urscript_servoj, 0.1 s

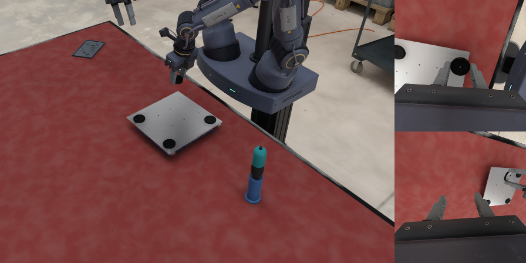R joints 6 13 2 87 -3 81 -18, 435 -257 255, -4 31 -95, -24 92 31, 58. L joints -19 29 12 109 -16 46 -40, 395 0 132, 3 -26 -97, -99 -16 2, 40. Torso joints 429. Base. Camera 1029 912 872, -46 -58 -67, -79 62 0
servoj([0.1101, 0.2217, 0.0355, 1.5246, -0.0503, 1.4218, -0.3128]) # right
rq_move(121) # right
servoj([-0.3318, 0.4984, 0.2143, 1.8953, -0.2751, 0.7946, -0.6950]) # left
rq_move(163) # left
set_torso([0.429])
set_base([0.000, 0.000, 0.0000])

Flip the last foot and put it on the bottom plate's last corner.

servoj([0.0516, 0.2145, 0.0392, 1.5439, -0.2041, 1.3961, -0.2701]) # right
servoj([-0.4371, 0.6055, 0.1374, 1.8622, -0.3969, 0.8346, -0.5902]) # left
rq_move(253) # left
set_base([0.000, 0.000, -0.0001])
